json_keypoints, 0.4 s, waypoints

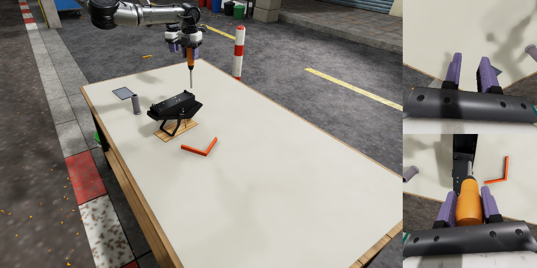R 593 -34 376, 0 1 -100, 100 1 0, 37. L 329 233 282, 4 1 -100, 0 -100 -1, 28. Base. Camera 1167 -1004 788, -37 70 -61, 88 47 0
{"right": {"points": [593.8, -34.9, 496.2, 564.9, -34.3, 376.3, 621.9, -33.5, 376.1]}, "left": {"points": [324.5, 232.0, 401.5, 328.9, 208.6, 281.4, 328.7, 257.0, 281.7]}, "base": [0.0, 0.0, 0.000]}

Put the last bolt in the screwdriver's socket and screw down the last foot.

{"right": {"points": [595.2, -36.0, 495.7, 584.9, -35.3, 375.7, 604.9, -35.0, 375.6]}, "left": {"points": [330.4, 239.7, 407.6, 330.7, 216.3, 287.4, 330.9, 264.6, 287.7]}, "base": [0.0, 0.1, 0.000]}
